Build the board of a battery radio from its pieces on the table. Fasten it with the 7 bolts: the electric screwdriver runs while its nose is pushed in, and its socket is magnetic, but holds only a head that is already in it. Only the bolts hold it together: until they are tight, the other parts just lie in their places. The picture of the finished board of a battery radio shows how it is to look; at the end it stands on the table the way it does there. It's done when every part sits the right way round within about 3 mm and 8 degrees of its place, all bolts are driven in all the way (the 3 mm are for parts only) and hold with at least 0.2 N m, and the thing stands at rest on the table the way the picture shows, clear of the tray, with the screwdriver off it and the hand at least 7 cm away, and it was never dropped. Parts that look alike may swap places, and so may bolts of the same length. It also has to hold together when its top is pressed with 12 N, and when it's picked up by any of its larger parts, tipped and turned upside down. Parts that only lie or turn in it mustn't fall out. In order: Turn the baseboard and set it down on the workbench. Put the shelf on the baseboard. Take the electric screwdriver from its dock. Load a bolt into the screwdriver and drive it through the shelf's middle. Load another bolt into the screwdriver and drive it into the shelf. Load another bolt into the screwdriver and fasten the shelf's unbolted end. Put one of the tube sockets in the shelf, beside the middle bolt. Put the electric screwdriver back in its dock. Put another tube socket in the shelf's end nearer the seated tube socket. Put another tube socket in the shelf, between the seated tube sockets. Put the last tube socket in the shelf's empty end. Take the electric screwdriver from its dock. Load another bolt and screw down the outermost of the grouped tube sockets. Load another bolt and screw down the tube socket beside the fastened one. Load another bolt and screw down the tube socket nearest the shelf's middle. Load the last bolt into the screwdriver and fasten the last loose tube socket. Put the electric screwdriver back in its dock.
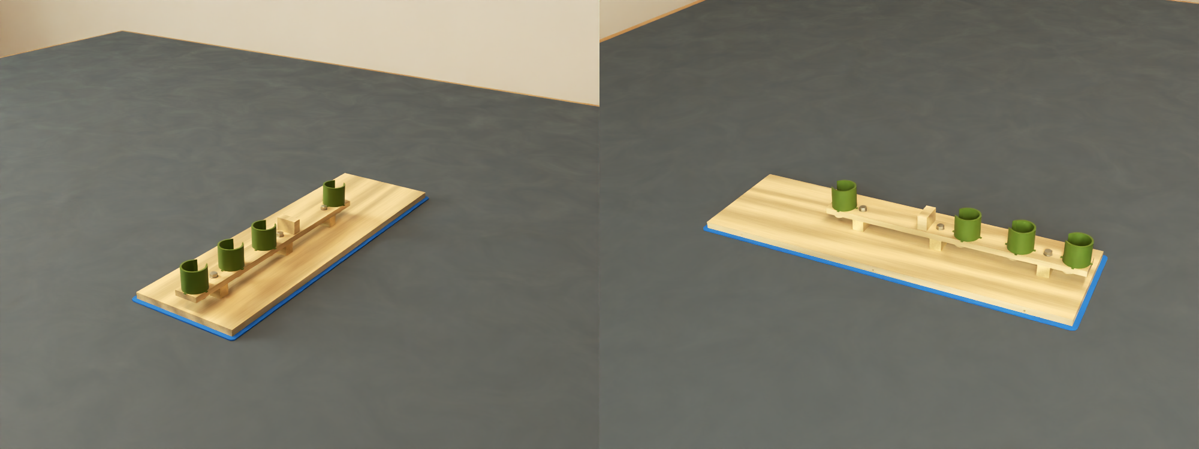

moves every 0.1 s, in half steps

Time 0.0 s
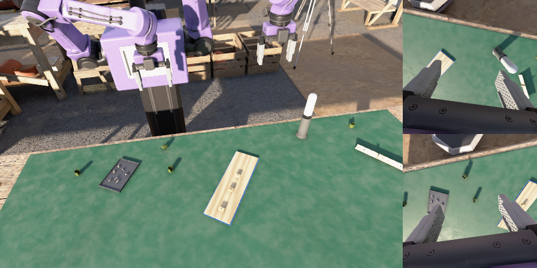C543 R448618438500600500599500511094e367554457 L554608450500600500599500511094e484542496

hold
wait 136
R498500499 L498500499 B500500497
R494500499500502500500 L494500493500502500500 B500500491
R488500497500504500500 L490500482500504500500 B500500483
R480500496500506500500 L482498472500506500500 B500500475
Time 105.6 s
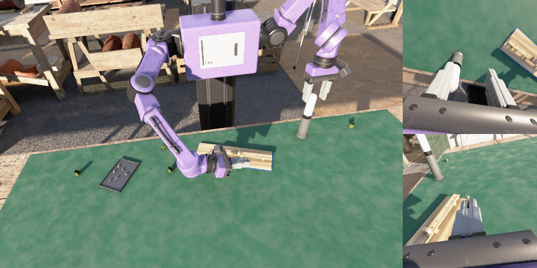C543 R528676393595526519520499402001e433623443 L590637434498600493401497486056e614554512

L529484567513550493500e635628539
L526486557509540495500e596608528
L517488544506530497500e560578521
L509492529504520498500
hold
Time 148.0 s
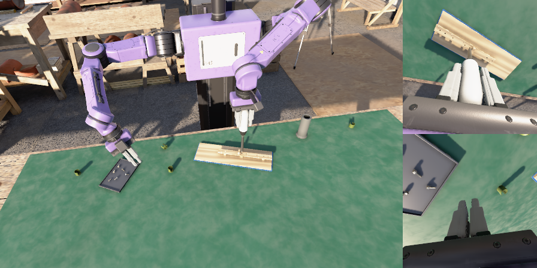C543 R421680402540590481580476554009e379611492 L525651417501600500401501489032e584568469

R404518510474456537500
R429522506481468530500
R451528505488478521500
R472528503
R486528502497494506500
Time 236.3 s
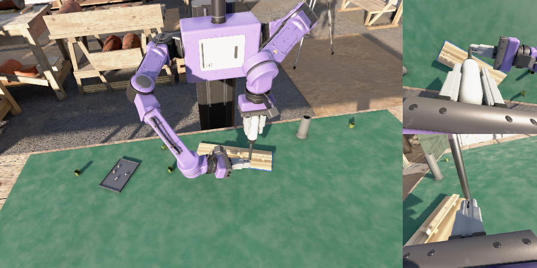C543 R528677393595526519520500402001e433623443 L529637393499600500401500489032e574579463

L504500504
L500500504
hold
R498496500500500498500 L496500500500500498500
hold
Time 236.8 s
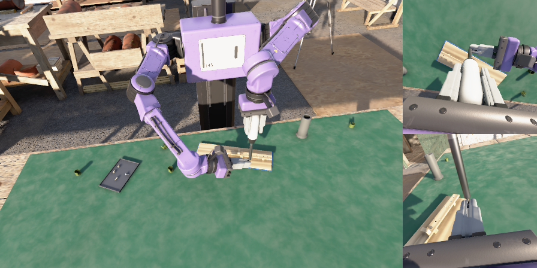C543 R528677393595526519520499402001e433623443 L529637393499600500401499489032e575578463

L500500500
hold
hold
hold
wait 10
L500498502
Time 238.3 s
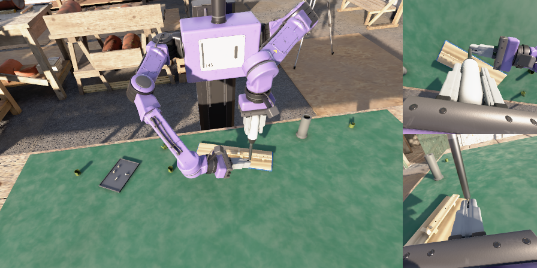C543 R528677393595526519520499402001e433623443 L529637393499600500401499489032e574578463

L498498502500484500500
L500498500500454500500
L500498500500424500500
L500500502500406500500
L500500502500400500500
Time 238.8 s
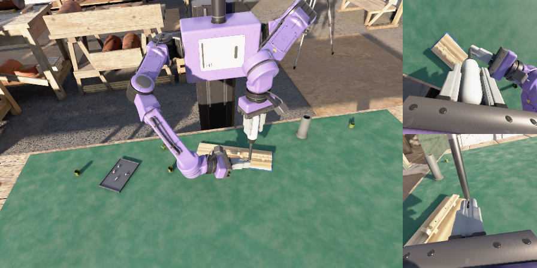C543 R528677393595526519520499402001e432623443 L529637393499600500412499452032e573576464

L498498502500400498500
L498498502500400500500
L498496502500400500500e483486508
L498498502500398500500
L500498500500398500500
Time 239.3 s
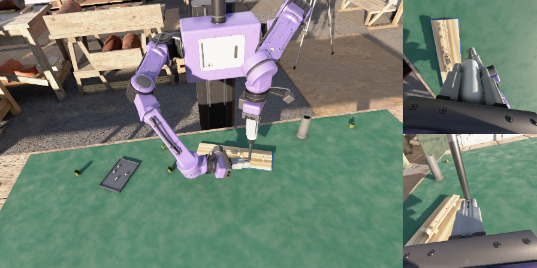C543 R528676393595526519520499402001e432623443 L528637393500600500463500407032e569573466

L500498500500398500500
L498498500500400502500
L498498500500416500500
L498498502498446500500
L500498502
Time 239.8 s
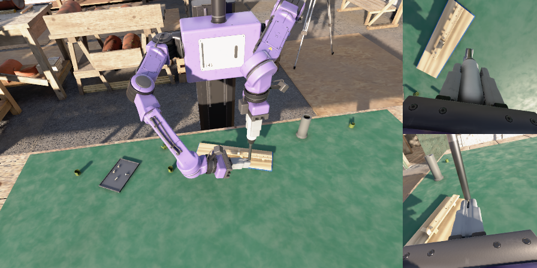C543 R528676393595526519520500402001e433623443 L528637393501600500519500402032e564571468

hold
R502500502 L502498502500498502500
L500496500
L500494500
hold
hold
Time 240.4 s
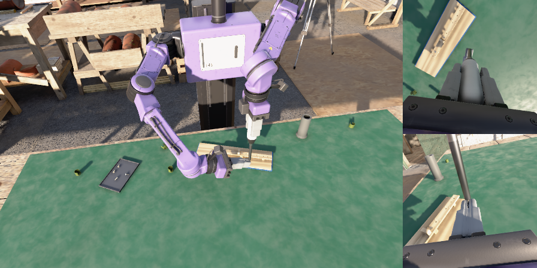C543 R528676393595525519520499402001e432623443 L528637393501600500521500402032e564571468

hold
hold
hold
hold
hold
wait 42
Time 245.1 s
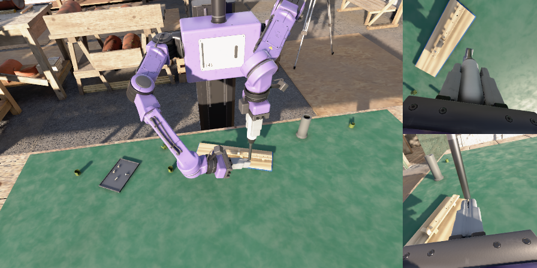C543 R528677393595526519520499402001e433623443 L528637393501600500521500402032e564571468

R500500500500500500514
R500500500500500500509
hold
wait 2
L500494502
R498498500 L500490502
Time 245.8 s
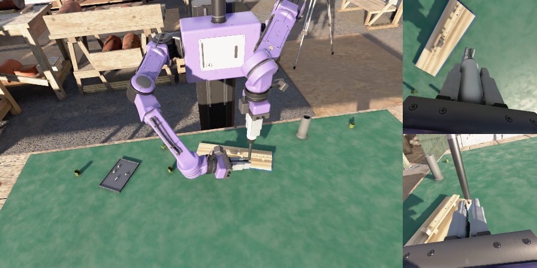C543 R528677393595526519520500402009e433623443 L528637393500600500521500402032e564571468

R492498499 L500484502
R482496498 L502478502
R462492496500500502500 L504472504500502500500
R440488494502502504529 L511472509500506500500
R416486495503502510500e444476514 L522480522500512500500
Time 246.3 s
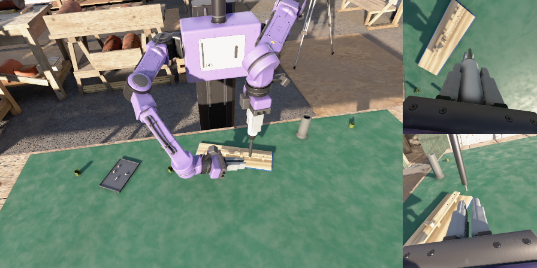C543 R522675392595527519519500402027e430622443 L529633394500600500520500402032e565570469

R398488499504502517500 L538496538500522500500
R383492504506502523500 L554514558500530500500
R372496508507504529500 L567530574500538500500
R364498514509506531500 L570544578500540500500
R360498515510508535500 L565552573502538500500
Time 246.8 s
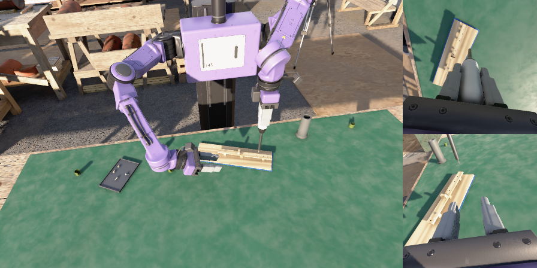C543 R498674393589541517516507401038e416613448 L540637406500600499498499400032e577561477

R354498514510508535500 L552556558502530500500
R352498514510508537500 L536556542502522500500
R350500512510508537500e445456546 L522550524
R352500512510510537500 L511544513500506500500
R352502512508510537500 L504532504
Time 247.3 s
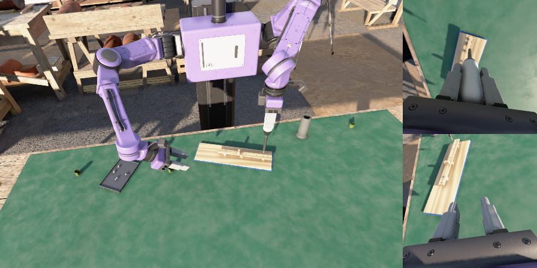C543 R469674396578561515506516402038e404603457 L546648412500600500485500401032e585560479

R350502514508510537500 L502522502
R350502514506512537500
R348500514506512537500
R348498514506514537500e467478545
R348498514506514537500
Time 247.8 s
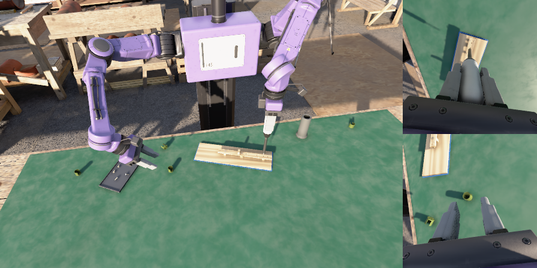C543 R442674398564576512494520402038e396597467 L546650413500600500485500401032e585561479

R348498514506514537500
R348498514504514537500
R348496512504516537500e480488532
R348496512502516536500
R348498512502516536500
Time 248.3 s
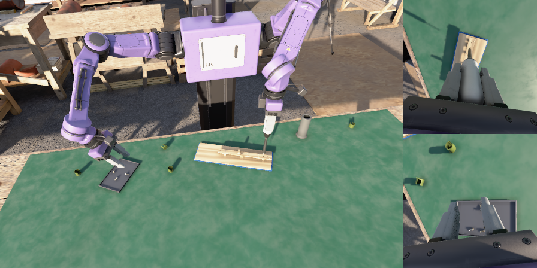C543 R410674401543590508478519405038e391594474 L546650413500600500485500401032e585561479

R350498512500516536500
R348496512500516536500e490496519
R348494512500518536500
R346492512498518536500
R346492512498518536500
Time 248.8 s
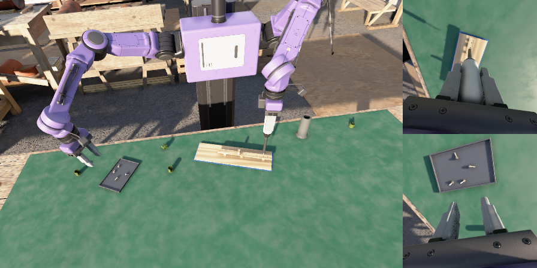C543 R383673403524597505464513408038e389593478 L546650413500600500485500401032e585561478

R354490511496516534500e496504504
R366492510497516532500
R386492510497514526500
R409494508498512522500
R435494505498508516500
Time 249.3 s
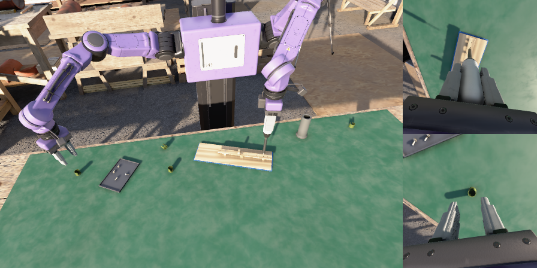C543 R357672405505600501452503412038e388594478 L546650413500600500485500401032e585561479

R457496503499504512500
hold
hold
R496498500
hold
hold
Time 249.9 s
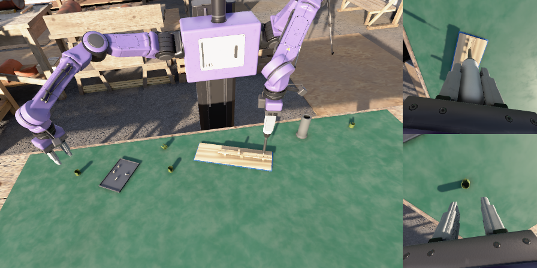C543 R353672405501600501451501413038e389595477 L546650413500600500485500401032e585561479

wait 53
R502502500 L500500500
R502508500500502500500 L500502500
R506518501500504500500 L500506498
R510530501500506500500 L502510498
R516542502500506500500 L502512498
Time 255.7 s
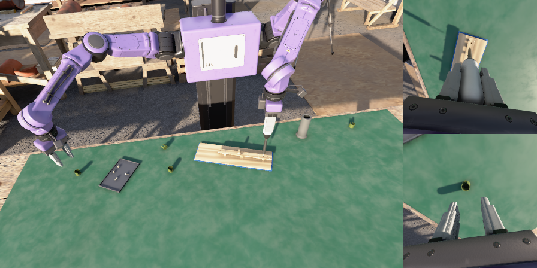C543 R354675405501600501449501414038e389595477 L546652412500600500485500401032e585561478

R518554500498508502500e496514498 L502512500
R518560498498508502500 L500510502
R518562498498508502500 L500508502
R512558499500506500500 L500506500
R508550501500504500500 L500506500
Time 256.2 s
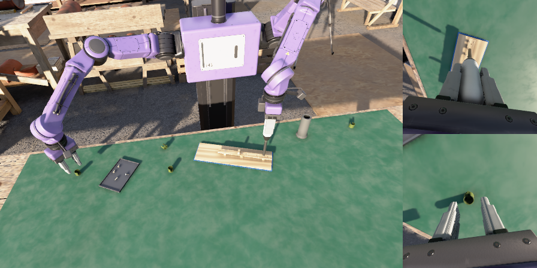C543 R357687405500600500445500416038e389598475 L546654412500600500485500401032e585562477

R504542500
R500534500
R500526500
R498518500
R500510500
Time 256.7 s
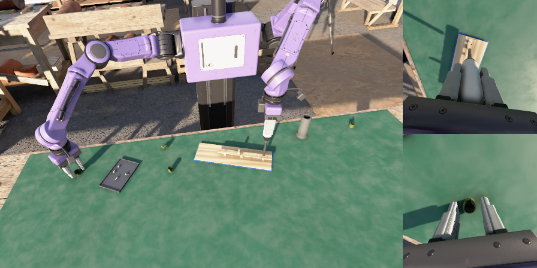C543 R357693405500600500445500417038e390601473 L546654412500600500485500401032e585562477

R500504500
hold
R500500502500500500477
hold
hold
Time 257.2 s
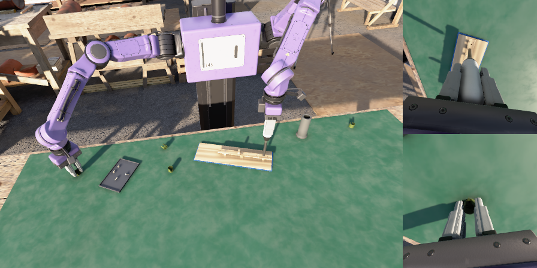C543 R357693405500600500445500417019e390601473 L546654412500600500485500401032e585562477

hold
hold
R500500500500500500495
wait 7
L500500500
L500502500
L500506500
L500508500
L500510502
L500510500
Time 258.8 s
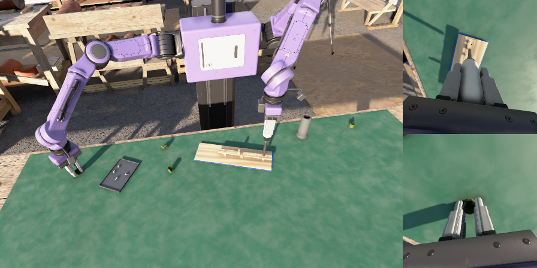C543 R357693405500600500445500417019e390601473 L546655412500600500485500401032e585562477

hold
hold
L502508500
L502508502
L500508502
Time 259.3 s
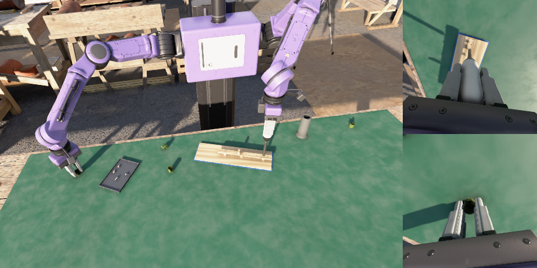C543 R357693405500600500445500417019e390601473 L546655412500600500485500401032e585562477

hold
L498508500
L500508498
hold
L502508500
